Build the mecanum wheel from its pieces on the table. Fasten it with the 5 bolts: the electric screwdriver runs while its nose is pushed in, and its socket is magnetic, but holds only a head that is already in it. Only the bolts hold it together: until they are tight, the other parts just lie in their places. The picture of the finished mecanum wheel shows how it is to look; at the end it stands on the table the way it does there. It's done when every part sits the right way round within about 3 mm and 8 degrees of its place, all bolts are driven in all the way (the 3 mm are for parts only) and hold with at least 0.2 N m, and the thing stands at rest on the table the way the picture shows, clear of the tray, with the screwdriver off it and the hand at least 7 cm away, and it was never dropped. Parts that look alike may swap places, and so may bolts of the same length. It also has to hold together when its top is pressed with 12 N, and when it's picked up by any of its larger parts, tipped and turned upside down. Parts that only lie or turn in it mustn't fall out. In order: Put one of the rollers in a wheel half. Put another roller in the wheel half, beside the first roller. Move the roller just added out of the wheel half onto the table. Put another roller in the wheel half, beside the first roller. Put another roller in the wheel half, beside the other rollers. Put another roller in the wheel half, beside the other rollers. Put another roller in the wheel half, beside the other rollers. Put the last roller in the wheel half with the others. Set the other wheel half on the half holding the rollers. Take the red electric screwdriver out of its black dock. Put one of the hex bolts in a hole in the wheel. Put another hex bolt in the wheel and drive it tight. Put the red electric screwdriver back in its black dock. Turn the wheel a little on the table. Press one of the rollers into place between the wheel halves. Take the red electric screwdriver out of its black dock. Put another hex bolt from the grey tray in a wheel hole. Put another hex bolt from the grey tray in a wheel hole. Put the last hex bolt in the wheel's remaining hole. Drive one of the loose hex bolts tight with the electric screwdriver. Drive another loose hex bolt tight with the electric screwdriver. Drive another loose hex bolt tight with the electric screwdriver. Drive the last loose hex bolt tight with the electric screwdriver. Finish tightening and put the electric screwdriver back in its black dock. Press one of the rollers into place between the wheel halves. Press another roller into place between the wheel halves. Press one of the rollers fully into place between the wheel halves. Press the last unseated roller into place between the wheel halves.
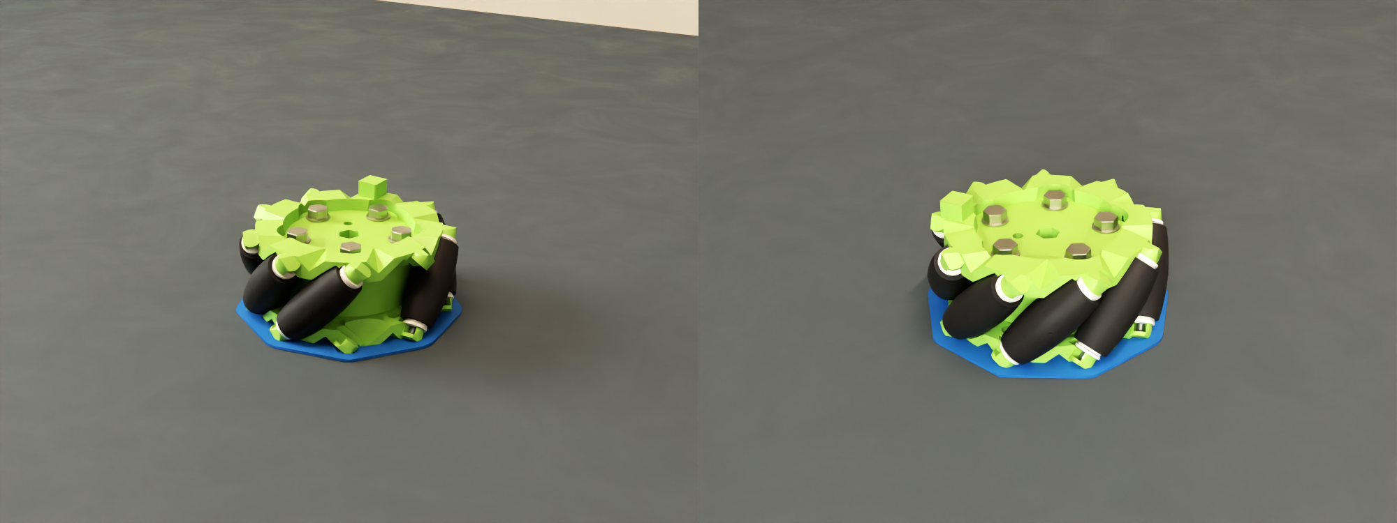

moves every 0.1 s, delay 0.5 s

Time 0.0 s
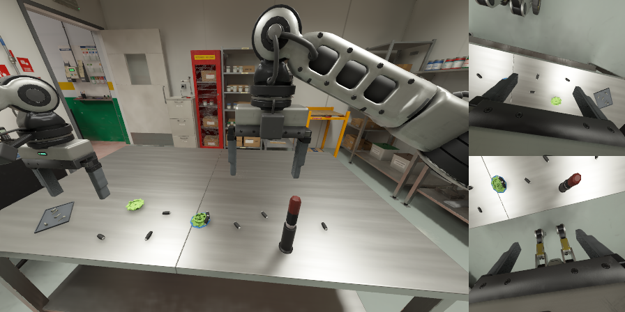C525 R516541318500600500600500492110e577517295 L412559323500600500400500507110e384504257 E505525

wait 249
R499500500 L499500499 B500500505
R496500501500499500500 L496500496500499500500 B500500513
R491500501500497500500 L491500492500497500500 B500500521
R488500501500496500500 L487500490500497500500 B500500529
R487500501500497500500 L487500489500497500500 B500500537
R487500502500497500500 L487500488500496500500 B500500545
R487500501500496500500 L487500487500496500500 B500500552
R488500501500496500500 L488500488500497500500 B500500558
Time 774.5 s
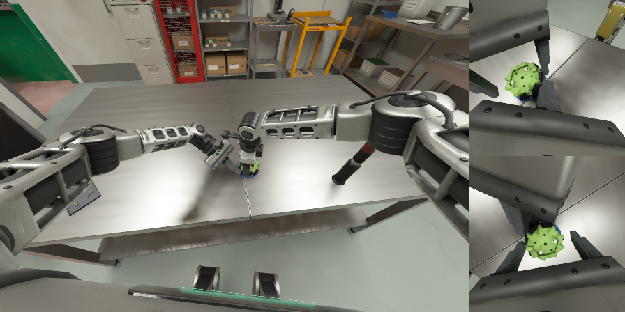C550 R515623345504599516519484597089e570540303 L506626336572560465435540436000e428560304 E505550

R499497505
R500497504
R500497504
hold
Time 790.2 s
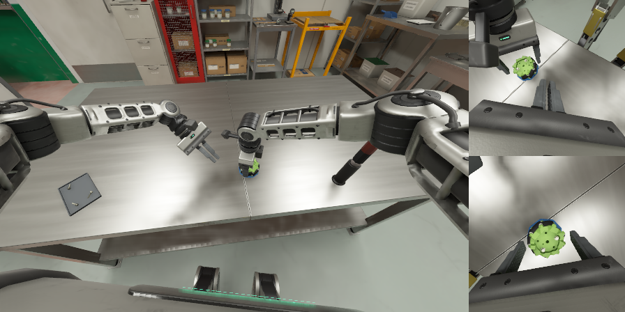C550 R514621343504598517524482595088e571539303 L483607337564570470432535435014e407543300 E505550

R506501485495533503500 L457489493508496522500
R506502484495535504503e508502499 L463490493507496519500e492485488
R505504484496535504500 L474493495504497514500
R505505485497534504500 L485495497502498509500
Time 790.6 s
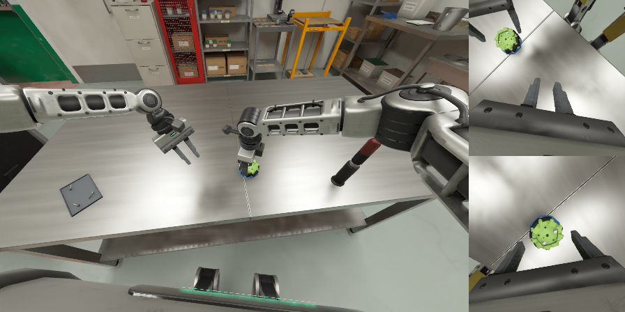C550 R515617342506599515535484592092e572537303 L464604334538591485428519434027e396530293 E505550

R504506488498528504500 L493497498
R503508492498521504500 L497499499501500502505
R501509495499513502500
R501508498499506501505
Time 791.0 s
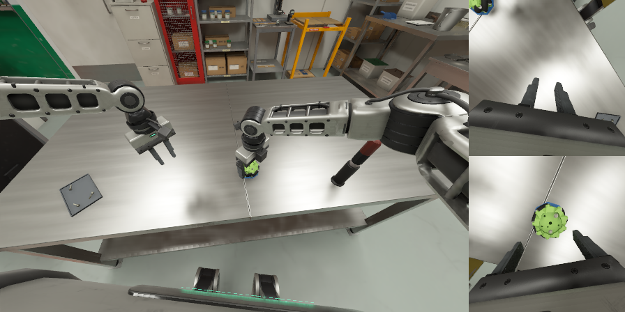C550 R518616335506600505574492567098e575538302 L445599331508600498428504431032e389521286 E505550

R500504499500502500500 L501500500499500499497
R501501500500501500496
R500500500 L500500500500500500500
hold
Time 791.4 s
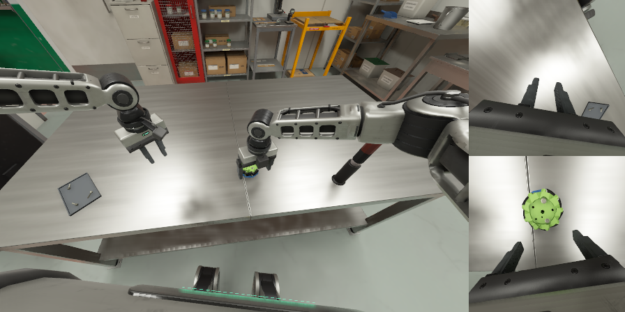C550 R519618330501600500595499531098e580539300 L441596330500600500429500429032e388519285 E505550

hold
hold
hold
hold
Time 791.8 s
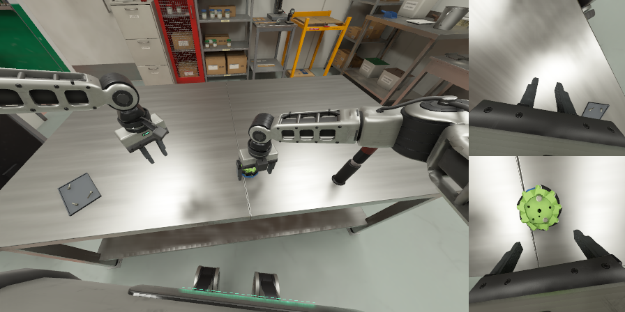C550 R519620329500600500597500525099e580541300 L441596330500600500429500429034e388519285 E505550

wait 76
R500496500
R500491500
R500484500
R500478499
R500472500e504482501
R501469500
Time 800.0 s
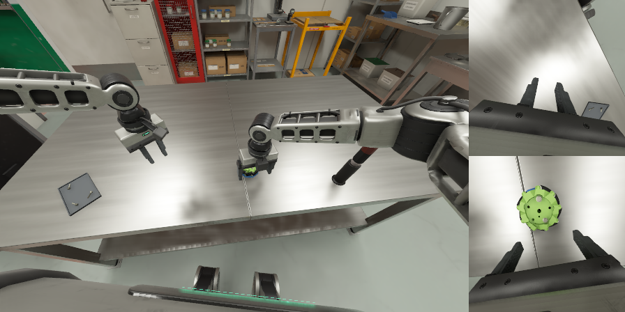C550 R519620330500600500597500525099e580541300 L441596330500600500429500429034e388519285 E505550

R500468500
R500468500
R500468500
R501468499
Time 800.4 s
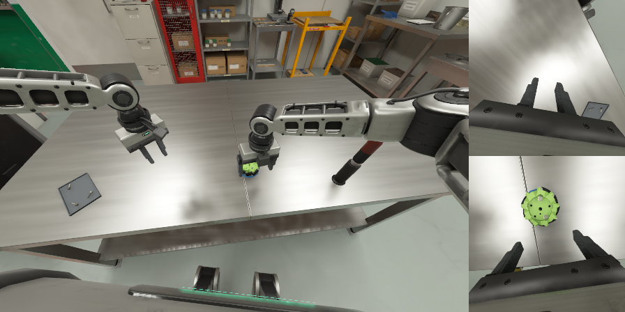C550 R519612329500600500597500525099e582538300 L441596330500600500429500429034e388519285 E505550

R505470499
R510472501500500500495e509483495
R520477502500501500500
R530482502500502500495
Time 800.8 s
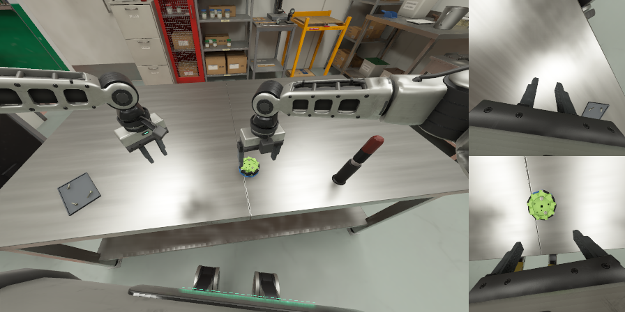C550 R520598330500600500597500525099e584530300 L441596330500600500429500429034e388519285 E505550

R540487504500502500500
R545489504500502500495
R547490504499502500500e530495480
R547490504499502500494
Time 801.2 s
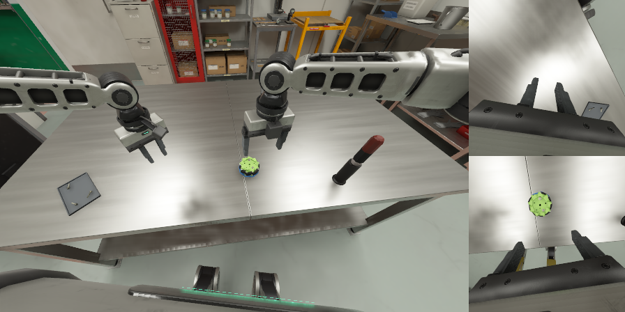C550 R523585330500600500597500525094e586522298 L441595330500600500429500429034e388519285 E505550

R547490504500502499500
R547490504500502499495
R547488504500503500500
R548489503500503500494
